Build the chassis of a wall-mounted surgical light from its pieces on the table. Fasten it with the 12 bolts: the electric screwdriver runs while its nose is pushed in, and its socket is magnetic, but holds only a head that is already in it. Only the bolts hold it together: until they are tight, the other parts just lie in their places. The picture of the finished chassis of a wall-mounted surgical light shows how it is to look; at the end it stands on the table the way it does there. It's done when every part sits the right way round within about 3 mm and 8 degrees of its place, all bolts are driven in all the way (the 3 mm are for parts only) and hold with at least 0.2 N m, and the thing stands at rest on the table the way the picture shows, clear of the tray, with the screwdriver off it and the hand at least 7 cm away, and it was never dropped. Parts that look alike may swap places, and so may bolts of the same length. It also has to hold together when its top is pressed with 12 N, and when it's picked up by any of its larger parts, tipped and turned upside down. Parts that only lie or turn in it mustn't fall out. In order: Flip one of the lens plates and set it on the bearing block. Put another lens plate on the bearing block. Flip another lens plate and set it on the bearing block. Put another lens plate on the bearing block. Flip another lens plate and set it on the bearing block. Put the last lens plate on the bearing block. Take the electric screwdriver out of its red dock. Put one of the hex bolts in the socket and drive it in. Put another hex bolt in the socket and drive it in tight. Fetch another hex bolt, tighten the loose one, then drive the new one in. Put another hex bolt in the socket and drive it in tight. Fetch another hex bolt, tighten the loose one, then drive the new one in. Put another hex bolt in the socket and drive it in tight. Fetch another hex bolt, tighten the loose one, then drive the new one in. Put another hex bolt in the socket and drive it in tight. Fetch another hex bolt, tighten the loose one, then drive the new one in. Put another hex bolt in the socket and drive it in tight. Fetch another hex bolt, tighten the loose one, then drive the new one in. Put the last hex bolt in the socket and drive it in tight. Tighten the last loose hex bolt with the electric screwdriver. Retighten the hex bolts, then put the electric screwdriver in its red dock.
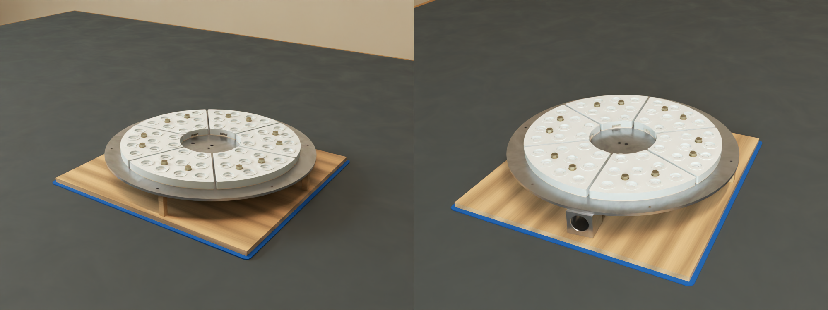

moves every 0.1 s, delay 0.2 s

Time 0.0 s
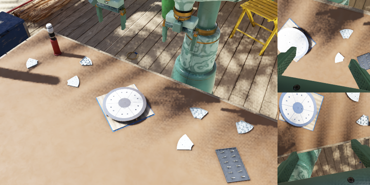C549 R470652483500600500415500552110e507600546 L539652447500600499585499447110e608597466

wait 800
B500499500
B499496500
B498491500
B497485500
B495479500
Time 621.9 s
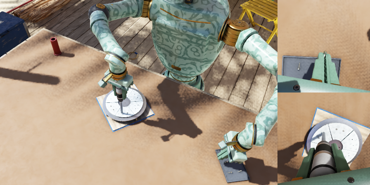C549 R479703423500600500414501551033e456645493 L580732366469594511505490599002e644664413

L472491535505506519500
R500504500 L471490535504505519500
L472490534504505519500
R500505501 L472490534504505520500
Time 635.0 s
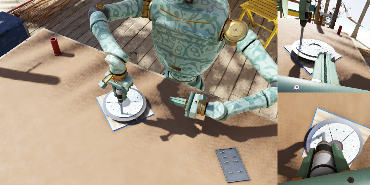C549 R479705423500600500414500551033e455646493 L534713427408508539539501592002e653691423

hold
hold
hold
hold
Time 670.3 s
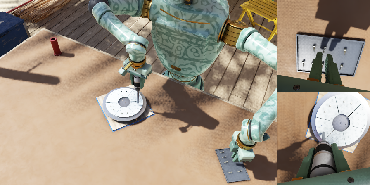C549 R498700436501600500414501551033e456637495 L600738365499600499498499400008e646658414

hold
hold
hold
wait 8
R501501501 L500501500
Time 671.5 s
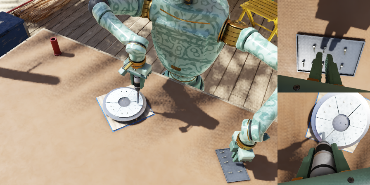C549 R498700436501600500414501551033e456637495 L600738365499600499498499400008e646658414

R501504502 L501504501500499500500
L501507501
R500500501 L501509501
L501508501
L501507501
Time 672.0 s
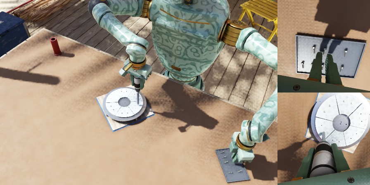C549 R498701436501600500414501551033e456638495 L600740365500600500499500400008e646659414

L501505501
L500503500
hold
hold
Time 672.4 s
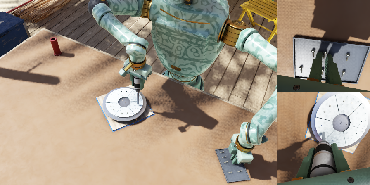C549 R498701436501600500414501551033e456638495 L601743365500600500499500400008e645660414

R500499500 L500500500500500500497
hold
hold
hold
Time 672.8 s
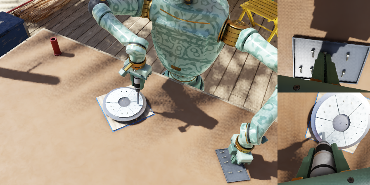C549 R498701436501600500414501551033e456638495 L601743365500600500499500400002e645660414

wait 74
R500500501
R501503500
R501504500
hold
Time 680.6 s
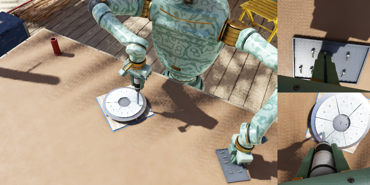C549 R498701436501600500414501551033e456638495 L601743365499600500499500400002e645660414

R500499501
hold
hold
hold
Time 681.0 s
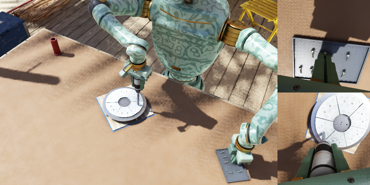C549 R499702436501600500414501551033e456638495 L601743365499600500499500400002e645660414

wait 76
R500500501 L500497501
R500502501 L500492501
R500503501 L499487501500501501500
R500505501 L497485503500504502500
R500506501 L494486505500508504500
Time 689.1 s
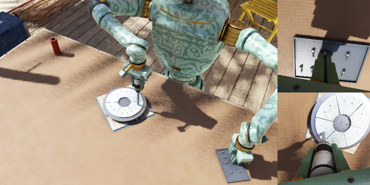C549 R499702436501600500414501551033e456638495 L601742365499600499499499400002e645660414

R500506500 L492488507500512505500
L490493509501515506500
L488496510501517507500
L487497511501518508500
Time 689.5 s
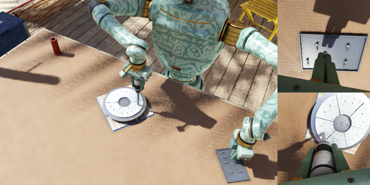C549 R499703436501600500414501551033e456639495 L599737367494600500488499401002e648658415

R500505501 L487496512500518508500
L488496512500517508500
L488496512500517508500
L488497511500518508500
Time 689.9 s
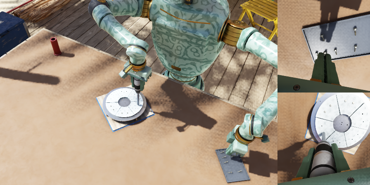C549 R499703436501600500414501551033e456639495 L594735371484599504464498407002e651659417

L487497511500518508500
L487496511499517508500
L488496511498517509500
L488496511497516509500
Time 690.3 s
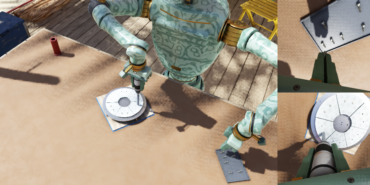C549 R499704436501600500414501551033e456639495 L588734376475596509442492419002e652660418

L488496511497516510500
R500505501 L487496510496516510500
L488496510495516510500
L488496511495516510500
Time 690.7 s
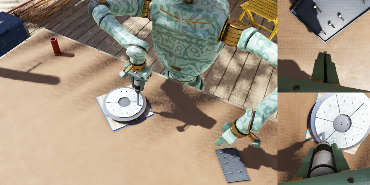C549 R499704436501600500414501551033e456639495 L583733380465593513426481436002e654662419

L488496511496516510500
L488496511496516510500
R499505500 L488496511495516510500
L488496511495516510500
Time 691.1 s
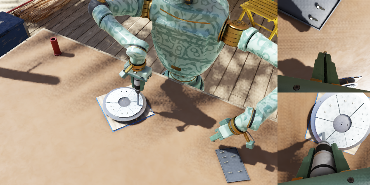C549 R499704436500600500414501551033e456639495 L578731385455588517417466456002e656663420

L488496511494515510500
L488495511493514510500
R500505501 L488495512493514511500
L488495511492514511500
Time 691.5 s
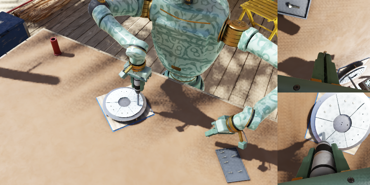C549 R498704436501600500414501551033e456639495 L573729389447582521415451479002e657665421

L488496511492513511500e502501502
L488496510491512512500
L488496510491513512500
L489496510492513511500
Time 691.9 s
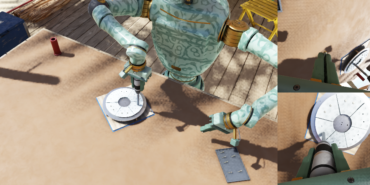C549 R499704436501600500414501551033e456639495 L568728394439576524422437502002e658666422

R500505500 L488496511492513511500
L488495511491513512500
R500504501 L489495511491512512500
R500501501 L489496511490511512500
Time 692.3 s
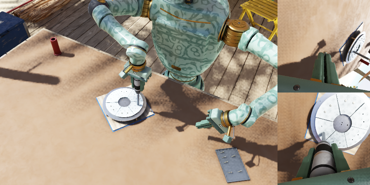C549 R499704436501600500414501551033e456639495 L563726398432568528436427524002e659667422

R500497500 L489496511490511512500
L488495511489510512500
L488495511489509512500
R500500501 L489495511488509513500
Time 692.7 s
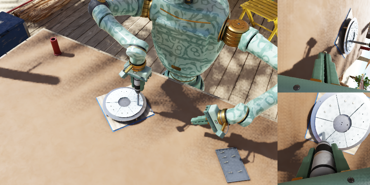C549 R499703436501600500414501551033e456639495 L558724403426559531456422544002e659670422

L489495511488509513500
L489495511489509513500
L489495510489508513500
L489495511488508513500
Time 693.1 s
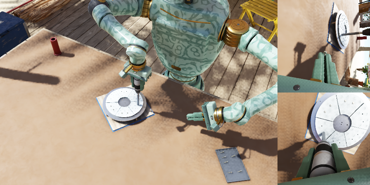C549 R498703436501600500414501551033e456639495 L553722408420550532477425562002e659672423

L489495511488509512500
L489495512488508512500
L489495511487507513500e497506498
L489495511487506513500
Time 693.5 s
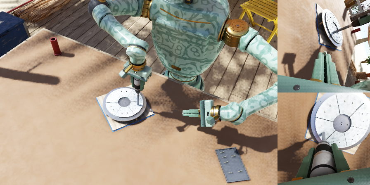C549 R499703436501600500414501551033e456639495 L548720412416541535499434575002e658675422

L489495510487505513500
L489495511487504513500
L489495511486504514500
L489495511486504514500
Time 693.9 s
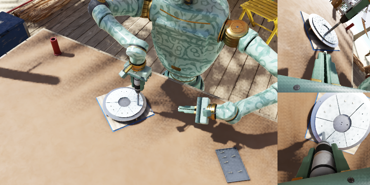C549 R498703436501600500414501551033e456639495 L543718417412531536518451585002e657679422

L490495511487504513500
L490495511487504513500
L490495511487504513500
L491496510488503512500
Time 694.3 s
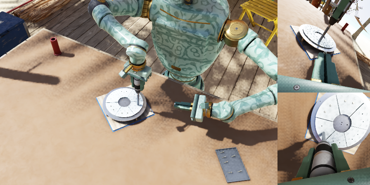C549 R498703436501600500414501551033e456639495 L539715421409520536531473591002e656684423

L492496509489503511500
L494497507492502508500
L496498504495501505500
hold
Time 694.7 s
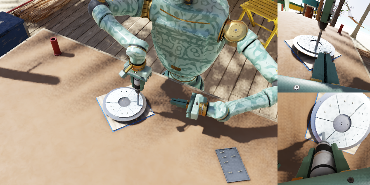C549 R498703436501600500414501551033e456639495 L535714426408510538538495592002e654690423

L500499501
hold
hold
hold
hold
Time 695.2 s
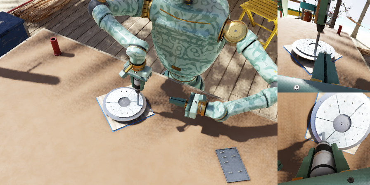C549 R498703436501600500414501551033e456639495 L534713427408508539539501592002e653692424

hold
R500498500
R500495500
R500491500
R500486501
R501484501
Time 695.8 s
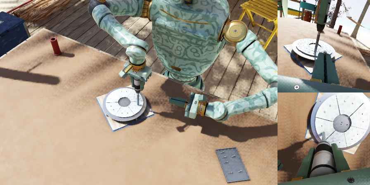C549 R498703436501600500414501551033e456639495 L534713427408508539539501592002e653692424

R501481500
R503478500
R507474499
R514471497
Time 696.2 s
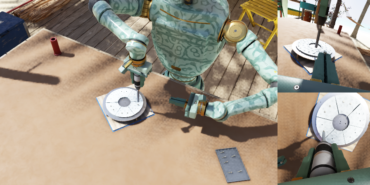C549 R499696436501600500414501551033e457635496 L534713427408508539539501592002e653692424

R521470494
R530471492
R536474491 L499500501
R538480490 L496500503
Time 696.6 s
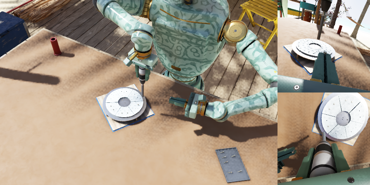C549 R505684434501600500414500551033e462629495 L534713427408508539539501592002e653692424

R536487490 L491500505
R530493491 L485500506
R523496493 L483500507
R514499496 L486500506
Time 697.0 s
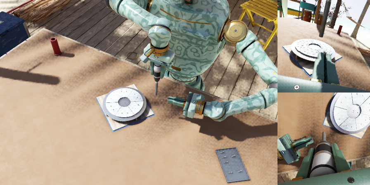C549 R520677429500600500414500551033e476624489 L532714428408508539539501592002e652693423

R508500499 L490500505
R503499500
hold
hold
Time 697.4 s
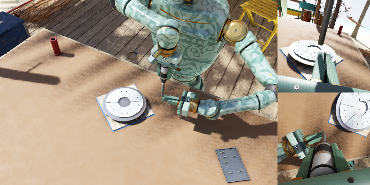C549 R526677427501600500414500551033e482624486 L526714430408508539539501592002e647695421

hold
R500499501
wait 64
R501500503
R502501505
R503502506
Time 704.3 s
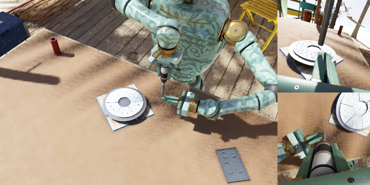C549 R526677427501600500414501551033e482624486 L526714430408508539539501592002e647695421

R503502507
R502504506
R501505504 L500499501
R500506502
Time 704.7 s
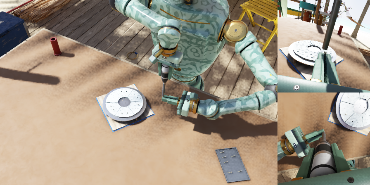C549 R527679429501600500414501551033e481624486 L526714430408508539539501592002e647695421

R500506501
R501506501
R501505501
R500504501 L500497501500500501496
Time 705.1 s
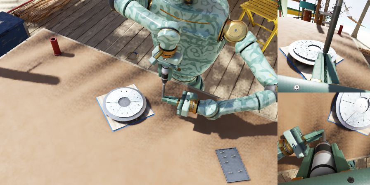C549 R527681430501600500414501551033e480624486 L526714430408509539539501592003e647695421

hold
hold
L500497501500500501509
hold
